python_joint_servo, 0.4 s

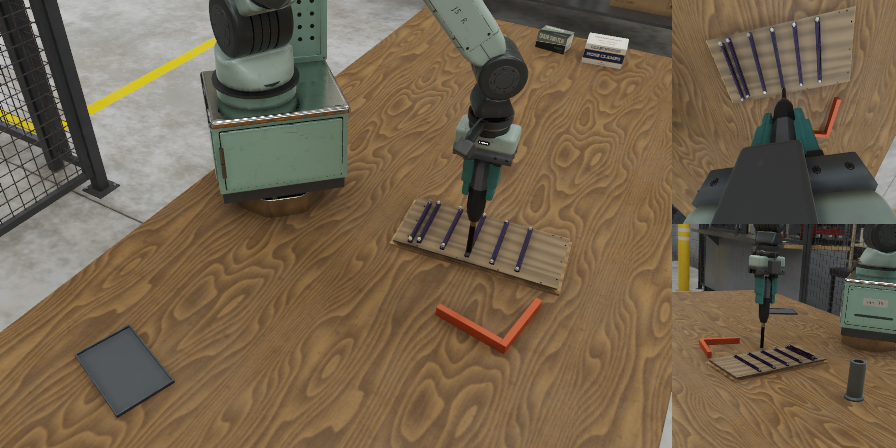R joints -18 41 36 112 -36 36 -65, 307 300 176, -2 4 -100, 62 78 2, 30. Camera 1068 -148 809, -74 19 -65, 24 97 1
arm.servo_j([-0.321, 0.722, 0.626, 1.962, -0.622, 0.636, -1.136])
arm.gripper.move(0.030)

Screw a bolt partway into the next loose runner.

arm.servo_j([-0.310, 0.730, 0.635, 1.952, -0.611, 0.654, -1.153])
arm.gripper.move(0.000)
